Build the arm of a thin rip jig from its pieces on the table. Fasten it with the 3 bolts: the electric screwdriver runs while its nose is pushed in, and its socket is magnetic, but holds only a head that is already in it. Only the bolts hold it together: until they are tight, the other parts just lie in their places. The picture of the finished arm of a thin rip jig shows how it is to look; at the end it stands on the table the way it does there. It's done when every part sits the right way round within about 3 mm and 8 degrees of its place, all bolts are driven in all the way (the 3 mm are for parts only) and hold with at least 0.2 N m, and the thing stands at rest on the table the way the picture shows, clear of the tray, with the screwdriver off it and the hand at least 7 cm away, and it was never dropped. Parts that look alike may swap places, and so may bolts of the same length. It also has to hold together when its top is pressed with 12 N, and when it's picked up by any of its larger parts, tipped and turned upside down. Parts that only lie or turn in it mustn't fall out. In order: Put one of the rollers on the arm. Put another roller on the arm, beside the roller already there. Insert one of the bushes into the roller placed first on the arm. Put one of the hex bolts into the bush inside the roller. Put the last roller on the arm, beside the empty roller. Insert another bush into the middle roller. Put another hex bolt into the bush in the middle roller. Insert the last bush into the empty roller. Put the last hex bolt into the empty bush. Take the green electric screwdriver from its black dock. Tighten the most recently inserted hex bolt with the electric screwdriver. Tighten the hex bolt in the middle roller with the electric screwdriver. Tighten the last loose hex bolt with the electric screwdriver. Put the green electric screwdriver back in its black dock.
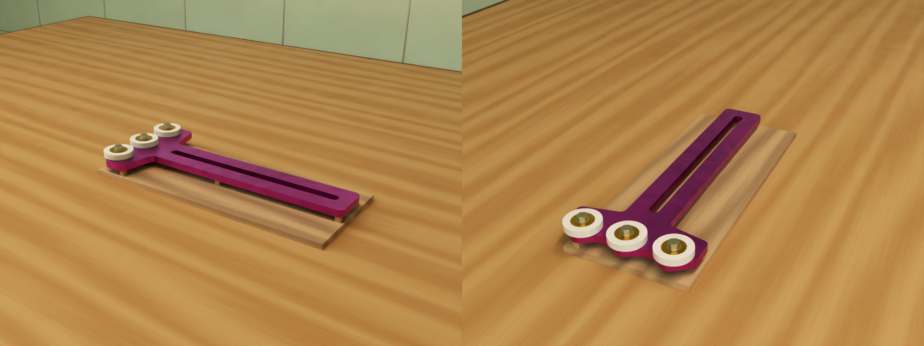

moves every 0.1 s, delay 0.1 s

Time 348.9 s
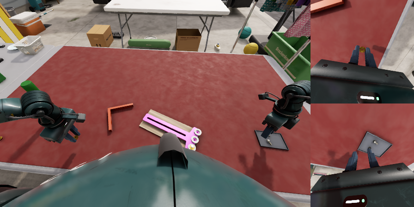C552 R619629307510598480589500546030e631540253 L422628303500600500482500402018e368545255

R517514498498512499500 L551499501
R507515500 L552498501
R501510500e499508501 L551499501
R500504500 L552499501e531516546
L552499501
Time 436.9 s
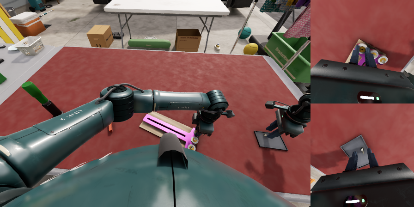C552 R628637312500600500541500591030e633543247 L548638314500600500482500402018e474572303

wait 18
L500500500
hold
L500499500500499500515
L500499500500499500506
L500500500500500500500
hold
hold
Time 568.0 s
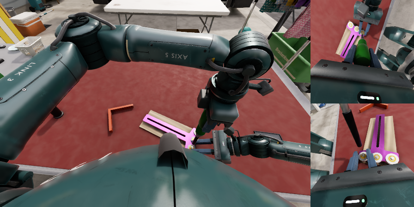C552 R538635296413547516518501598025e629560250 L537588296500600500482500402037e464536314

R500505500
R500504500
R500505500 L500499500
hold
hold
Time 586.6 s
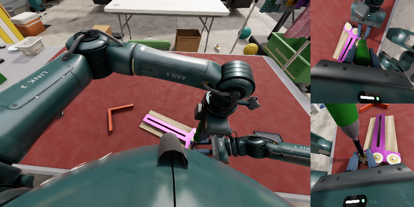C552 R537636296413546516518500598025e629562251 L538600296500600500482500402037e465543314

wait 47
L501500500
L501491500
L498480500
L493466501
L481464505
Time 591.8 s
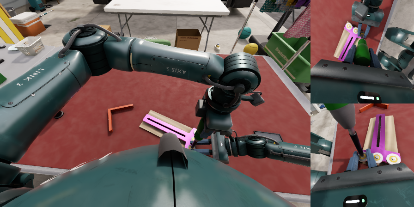C552 R537636296412546516518500598025e629562251 L537594295500600500482500402037e464541314

L466474510
L457485513
L454492514
L453495515
L452495515
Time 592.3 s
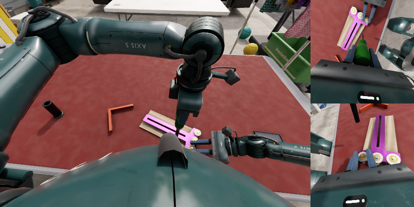C552 R537636296413546516518500598025e629562251 L517584301501600500482501402037e446535317

R502501499 L451494515
R502493499 L452494515
R507484500500500498525 L451495515
R518479501500500497500 L452495513
R530480501499501495500 L452495512
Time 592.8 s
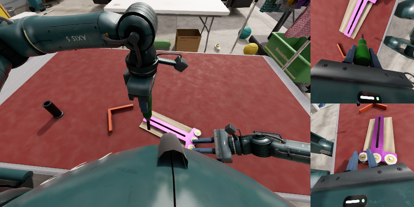C552 R539631296414548516518500598031e630559249 L491581309500600500482500402037e418536312

R539483501499502494500 L452496513
R542486501499502494500 L451497514
R540487501498501494500 L452496513
R536488501498501494500 L451496513
R529490501499501495500 L451495513
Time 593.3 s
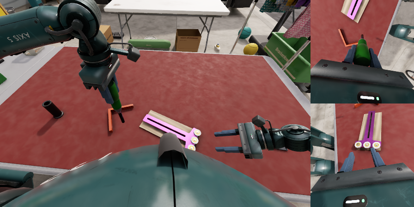C552 R560623297420558517521500598050e634547236 L464579316500600500482500402037e394537299

R522493500499501497500 L451495514
R516495500499501498500 L451494514
R510497500 L451495514
L452495514
L452495515
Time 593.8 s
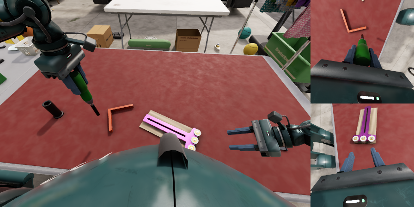C552 R570619297423562518523501597050e635544229 L437577323500600500482500402037e379539282

R500500500 L451495515
L452495514
L452494514
L453494513
L452493514
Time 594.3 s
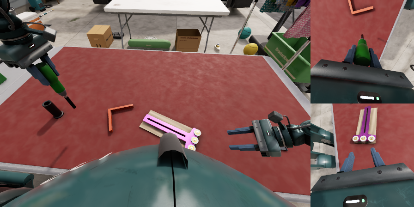C552 R570619297423561517523501597050e635544229 L411575331500600500483500402037e372539270

L452493514
L452494514
R500500500 L452495514e500496500
L453496514
L460500512
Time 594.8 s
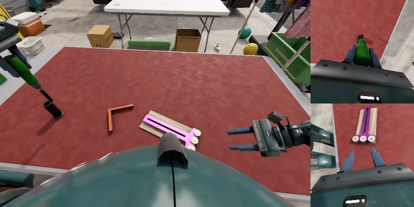C552 R569620297423561518523501597050e635545229 L384573338500600499483499402037e371539267

L471506510
L483510506
L493512502
L499509500
L501504500
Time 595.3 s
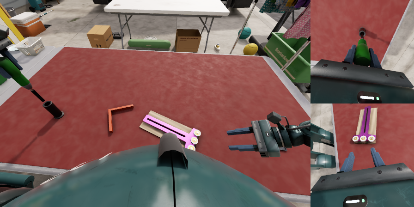C552 R569620297423561517523501597050e635544229 L372578341499600500482499402037e372540269

hold
hold
hold
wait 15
L500505500
L501514500
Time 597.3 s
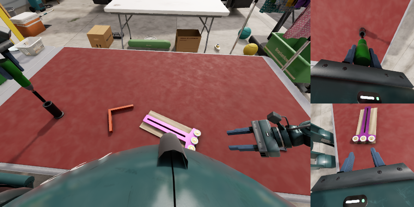C552 R569620297423561517523501597050e635544229 L372579342499600500483500402037e372540269

L501523500
L500529500
L500531499
L500531499
L500528499
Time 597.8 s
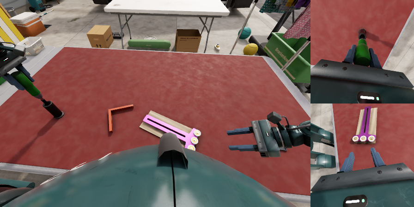C552 R570620297423561517523501597050e635544229 L373593341499600500482500402037e371543267

L500525500
L501517501
L501511501
L500507500
L500504500
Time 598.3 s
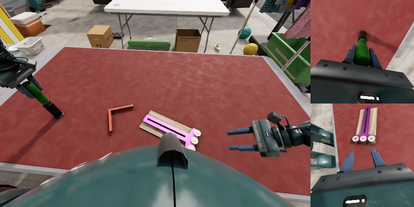C552 R569620297423561517523501597050e635544229 L373604342499600500482499402037e371545267

L500502500
L500501500500500500519
hold
hold
hold
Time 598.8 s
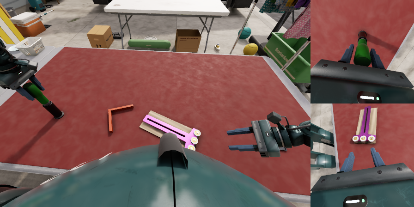C552 R569620297423561518523501597050e635544229 L373605342499600500482500402053e371545267

hold
hold
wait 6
L500493500
L500484500
L500472500
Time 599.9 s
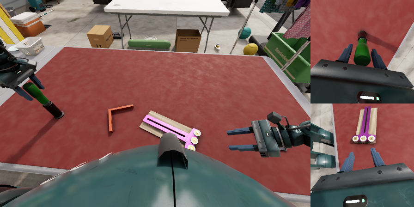C552 R569620297423561517523501597050e635544229 L373603342499600500482499402056e371545267

L500464499
L501463500
L501467500
L501474501
L501481501
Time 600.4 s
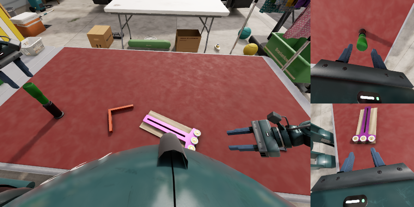C552 R569620297423561517523501597050e635544229 L373585342499600500483500402056e371542267

L500490500
hold
hold
hold
hold
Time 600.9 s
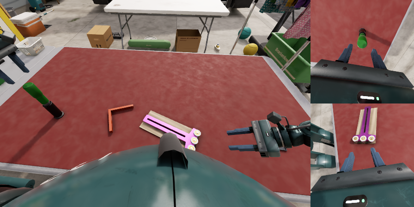C552 R569620297423561517523501597050e635544229 L373582342499600500482500402056e372541268

hold
hold
hold
hold
hold
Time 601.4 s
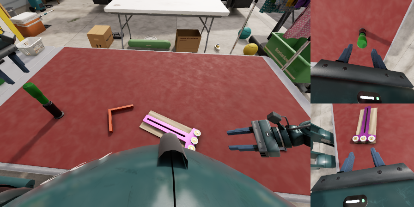C552 R569620297423561517523501597050e635544229 L373582342499600500482500402056e372541268

done
